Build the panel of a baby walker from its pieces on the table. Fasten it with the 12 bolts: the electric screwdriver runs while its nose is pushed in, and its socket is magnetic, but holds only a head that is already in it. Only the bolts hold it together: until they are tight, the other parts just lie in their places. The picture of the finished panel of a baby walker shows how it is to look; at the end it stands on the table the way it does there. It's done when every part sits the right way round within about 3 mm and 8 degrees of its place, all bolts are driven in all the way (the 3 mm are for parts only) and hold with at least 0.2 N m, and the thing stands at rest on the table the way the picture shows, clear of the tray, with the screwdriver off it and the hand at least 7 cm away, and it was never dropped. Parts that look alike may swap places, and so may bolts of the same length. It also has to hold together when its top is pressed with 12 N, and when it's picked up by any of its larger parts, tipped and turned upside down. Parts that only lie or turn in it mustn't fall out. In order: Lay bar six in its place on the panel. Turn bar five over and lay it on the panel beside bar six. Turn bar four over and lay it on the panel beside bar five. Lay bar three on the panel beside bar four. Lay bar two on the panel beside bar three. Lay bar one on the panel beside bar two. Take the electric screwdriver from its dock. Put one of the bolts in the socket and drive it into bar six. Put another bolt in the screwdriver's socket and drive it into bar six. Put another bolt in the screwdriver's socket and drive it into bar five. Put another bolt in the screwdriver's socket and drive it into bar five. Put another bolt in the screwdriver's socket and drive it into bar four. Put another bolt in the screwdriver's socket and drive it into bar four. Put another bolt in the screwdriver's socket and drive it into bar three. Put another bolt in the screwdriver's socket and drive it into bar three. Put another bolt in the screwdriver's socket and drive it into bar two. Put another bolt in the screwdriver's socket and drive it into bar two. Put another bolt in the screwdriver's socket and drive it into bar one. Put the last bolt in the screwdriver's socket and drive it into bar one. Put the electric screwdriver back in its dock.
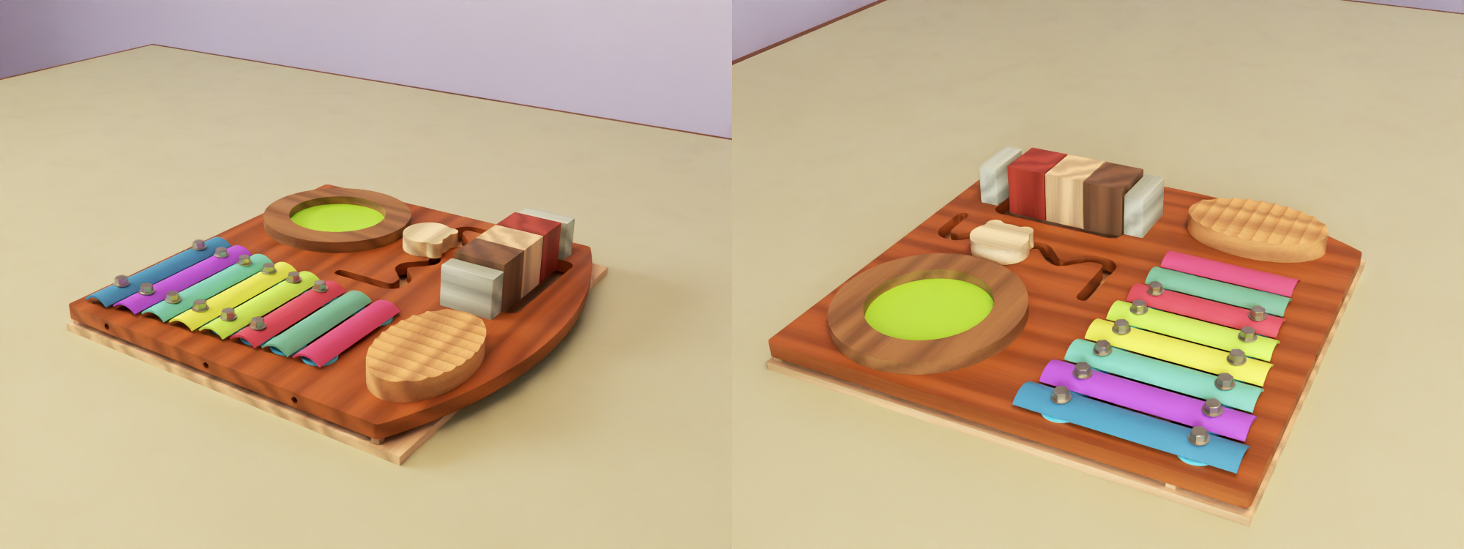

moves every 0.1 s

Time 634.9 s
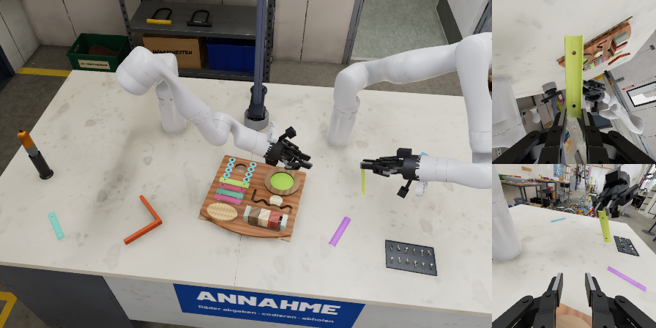C548 R553743471591541496502485401033e435645458 L594727456416533543447463424021e648637470

R508498494491506488500e516528485 L475488506504503514500
R507499494490507489500e515534483 L475488506504504515500
R505498493490509489500e514539482 L476488506504504515500
R503499492490510490500e514545481 L477488507504504516500
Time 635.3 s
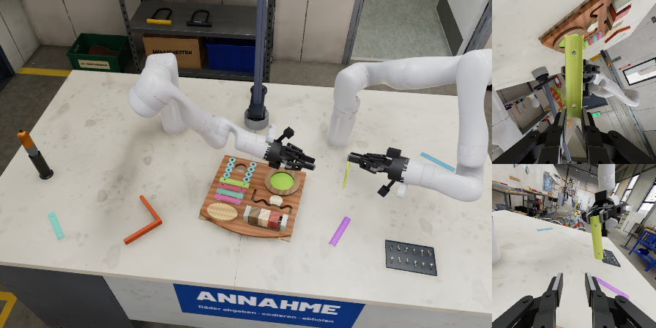C548 R555742468595524481488472405033e440658452 L584722458414513549451456425021e650644464

R501499491489511491500e513549482 L481489506503503514500
R500498490488512491500e514554484 L486492505502503510500
R498498491488512492500e515557487 L492494503501502506500
R496498490488513493500e515558490 L496497502501501503500
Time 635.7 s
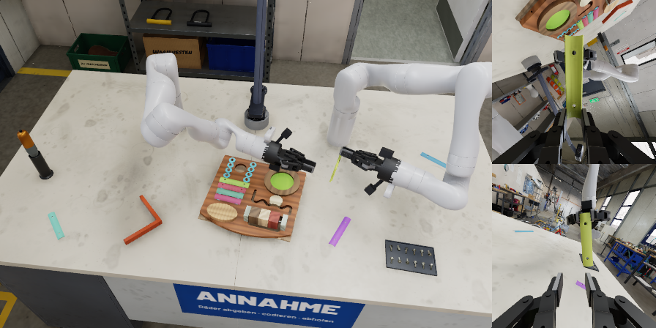C548 R554741463592509463469459414033e446678445 L578719460415500552454451426021e651651460

R499499488489513495500e519551495
R507499485490512496500
R513499484493509497500
R515499488
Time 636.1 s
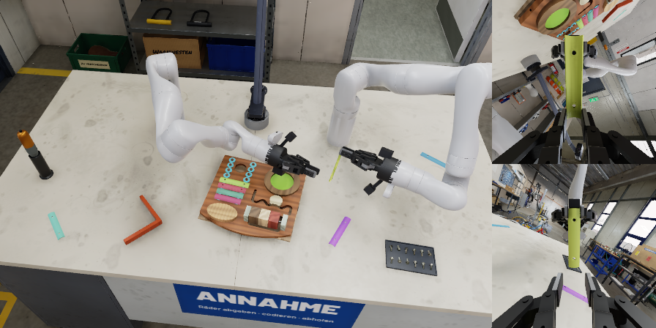C548 R557741457586499449456450425033e454692445 L578719460415500552454452425021e651651460

R512499493499501499500
R506499497
R502499500
hold
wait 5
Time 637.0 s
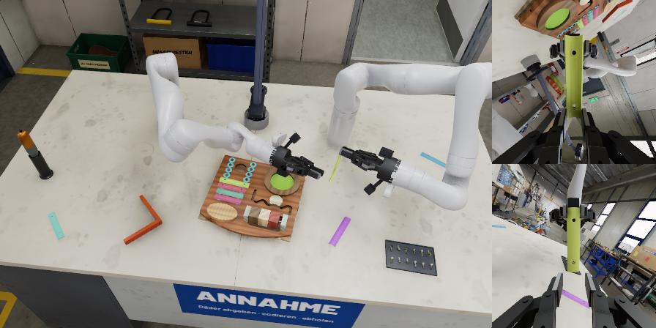C548 R560741456586499449455450426033e456693445 L578719460415500552455452425021e651651460

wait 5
R502500499
R507501496
R512501493501500500500
R515500491
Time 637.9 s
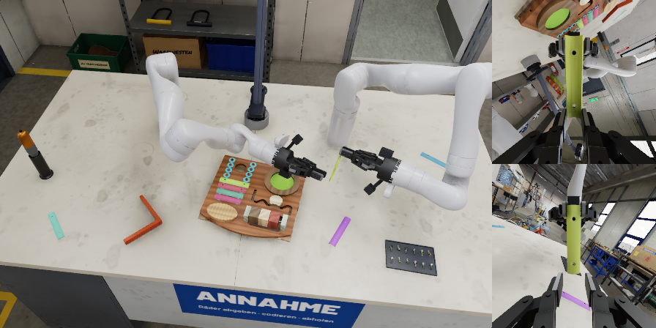C548 R562741454586499449455451425033e457692446 L578719460415500552454452425021e651651460

R514500492
R511500493
R507500495e498500500
hold
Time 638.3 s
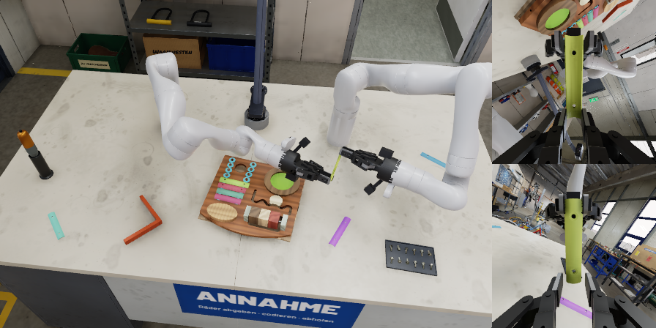C548 R567741451586499449455451425033e458691446 L578719460415500552454452425021e651651460

hold
hold
R500500500500500500485
hold
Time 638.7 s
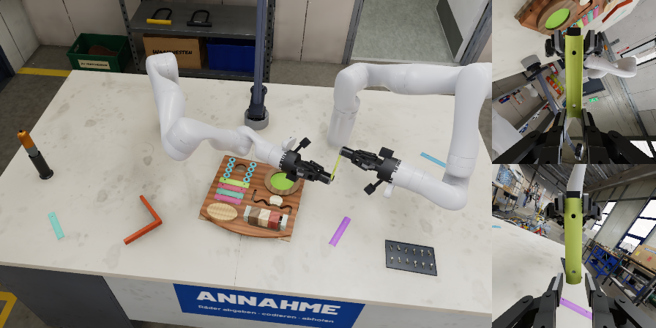C548 R567741451586499449455451425033e458691446 L578719460415500552455452425021e651651460

hold
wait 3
L500500500500500500514
L500500500500500500512
hold
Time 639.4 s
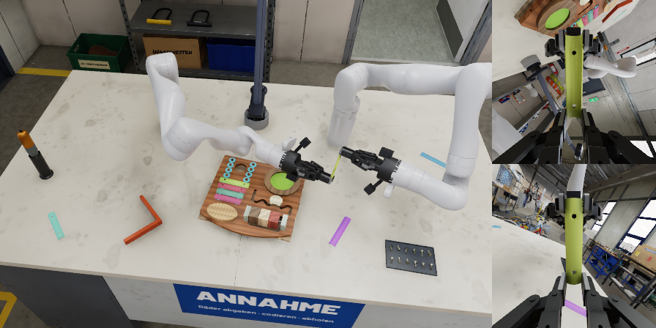C548 R568741451586499449456451425021e458691446 L578719460415500552455452425021e651651460

hold
hold
hold
L502500499
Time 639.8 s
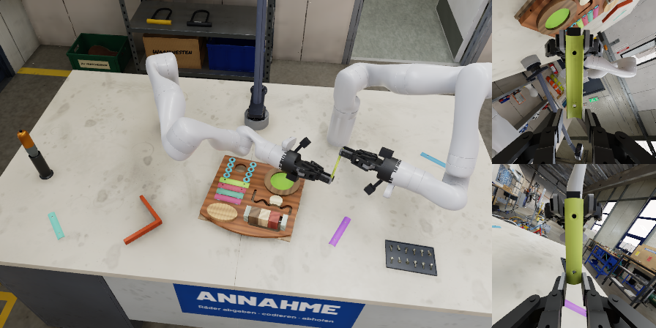C548 R568741451586499449455451425021e458691446 L578719460415500552455452425033e651651460

L508500496
R500499501500499501500 L515501491
R500495503501497502500 L523502484499500499500
R498489506501494505500 L523505481496501496531
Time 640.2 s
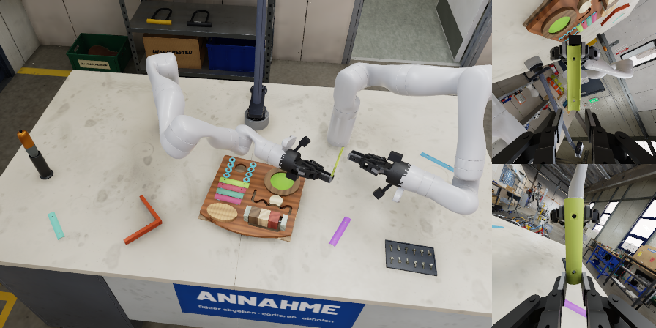C548 R567740452587501452458451424021e457689446 L586720455415502552454451426033e652653460

R495482511502491509500 L514512483492502491500
R492479514503489512500 L502516487490503488500
R489481515504489514500e476422520 L497517489489503487500
R487485515505490515500e480420529 L496517489489503487500
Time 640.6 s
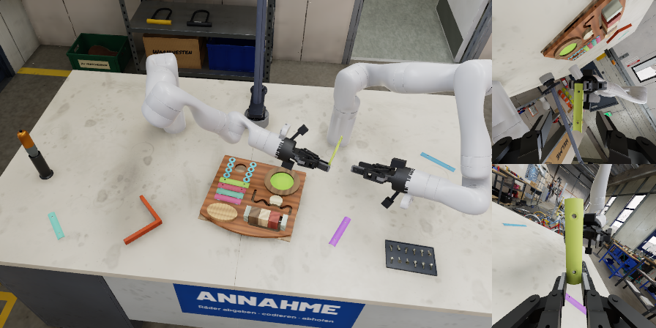C548 R564732458592518465479448417021e448664450 L587726449419523553443450435064e648648459

R485489513505492515500e482426535 L496516489489503487500
R483492510504493514500e482435537 L496515490489503488500
R482494509504494514500e483444538 L496515491490503488500
R481495509504495514500 L496515491490503488500
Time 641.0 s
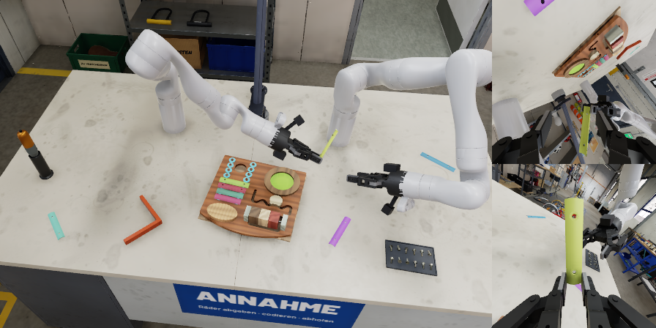C548 R557729463589538475497451413021e441637465 L585732445427544552432452445064e641641460

R478498507505496515500 L496514490490503488500
R476501507505497515500 L497515490489502487500
R475503506505497516500 L496516490489502487500
R471506506505499517500 L497516489488503487500
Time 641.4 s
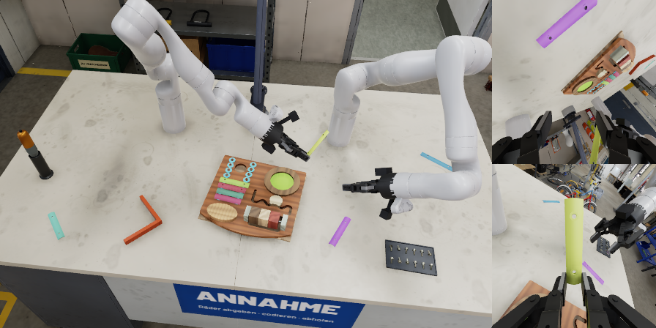C548 R546730465579559482511458410021e433623478 L584739441439564546422458454064e632634461

R467507504506500517500 L496517488488503486500
R465510505506502517500 L496517487488503485500
R464512504506503518500 L497517487488503485500
R464514504506504518500 L497517487487503486500
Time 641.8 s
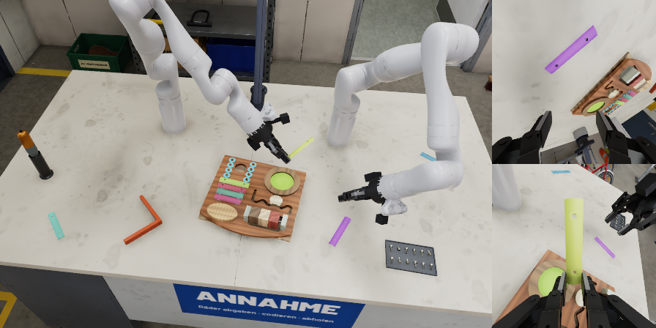C548 R531734467561578485517469406021e431613490 L582746435456582537412468465064e622627463

R462515503506506517500 L496517488487504486500
R461517504506507516500 L496517488487503485500
R460517504505508516500 L496517487487503485500
R459517505505510516500 L497516487487503485500
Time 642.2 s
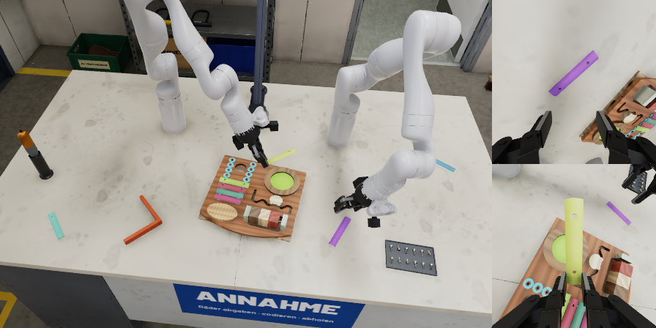C548 R514741469540591487512481403021e435608500 L581753430475594522405481474064e610621466

R459516506506511515500 L497516487488503485500
R460516507506511514500 L496516487488503485500
R460516508506512514500 L496516488488503486500
R462516510506513513500 L497513490489503488500
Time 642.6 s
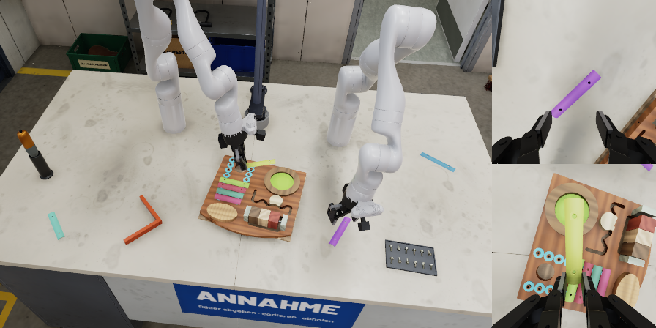C548 R496748472520598490497490400021e441606505 L579760425495600507402497480064e596618467

R463514511506513512500 L498510493492502491500
R463512513506513511500 L499505496495501495500
R464511514506514510500
R470514513505512509500
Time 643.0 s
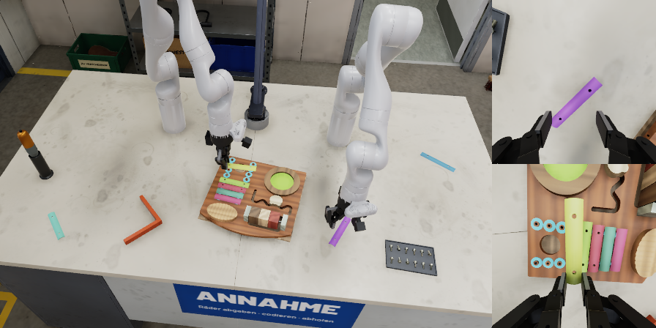C548 R483752477505600496481497402021e445606507 L579762423501600501402501481064e588618467

R477519511505509507500
R487520507503505504500
R495517502
R500510501
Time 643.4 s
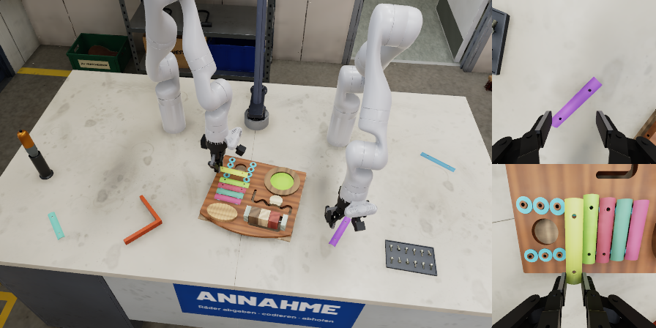C548 R476760480498600500473500404021e449610502 L579762423501600501402502481064e588618467

hold
hold
hold
hold
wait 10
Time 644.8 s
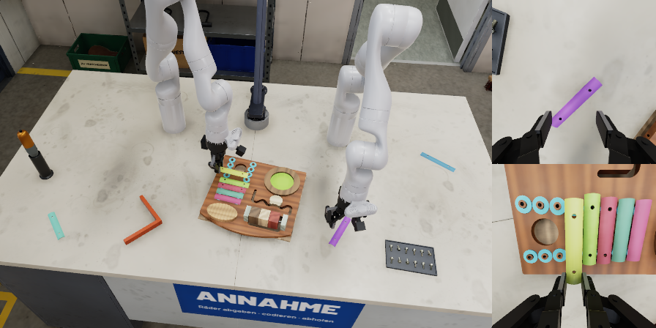C548 R476760480498600500473499404021e450610501 L579762423501600501402502481064e588618467

R500504500
R500508499501500499500
R500510500
R500509500
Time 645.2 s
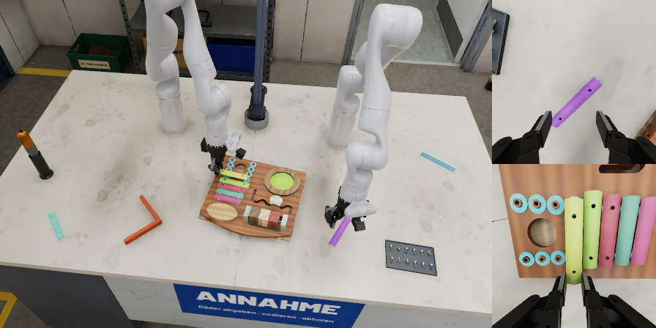C548 R476764480499600501473501404021e451612498 L579762423501600501402502481064e588618467

R500507500
R500505499500500500514
R501503500500500500505
hold
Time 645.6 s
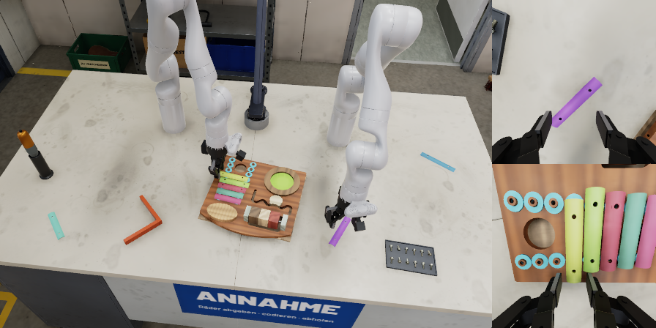C548 R476766480499600501473501404035e452613497 L579762423501600501402502481064e588618467

hold
hold
hold
hold
R496500501
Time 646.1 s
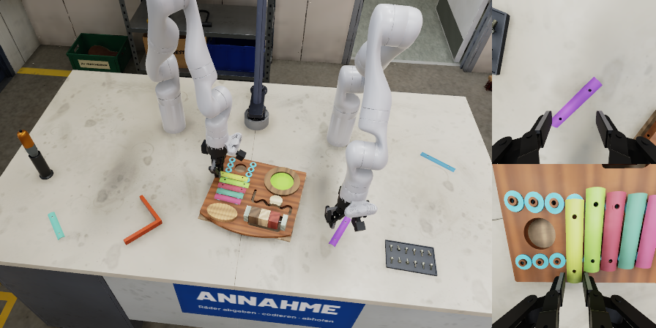C548 R476766480499600501473501404026e452613497 L579762423501600501402502481064e588618467

R492499502
R489499503
R489499503
R492499502
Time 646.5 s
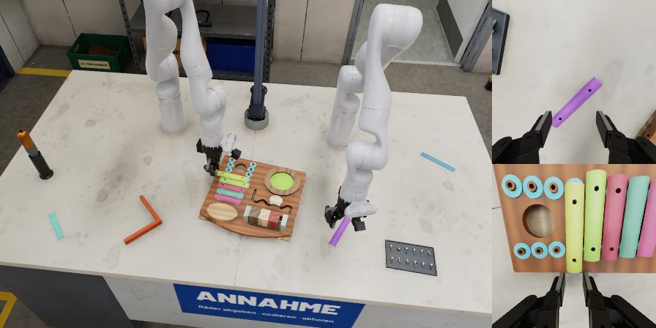C548 R472765481499600501473501404026e450612497 L579762423501600501402502481064e588618467

hold
R500500500
R500500500501500500483
hold
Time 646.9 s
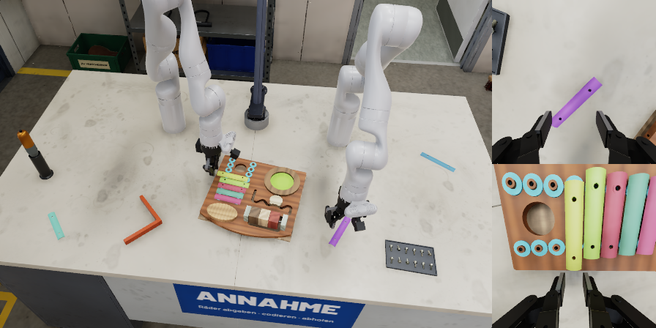C548 R472765481499600502473501404026e449612497 L579762423501600501402502481064e588618467

hold
hold
hold
R504500499
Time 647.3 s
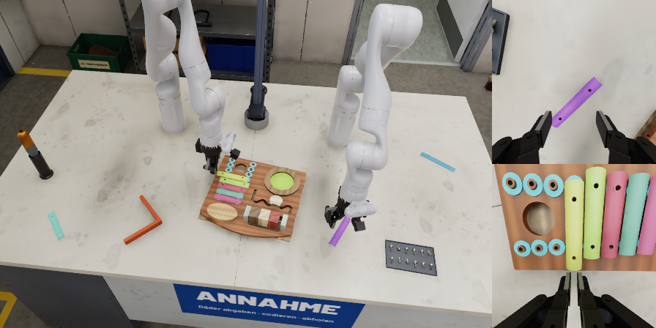C548 R472765481499600502473501404009e449612497 L579762423501600501402502481064e588618467

R508500498
R509500497
R508500497
R507500498
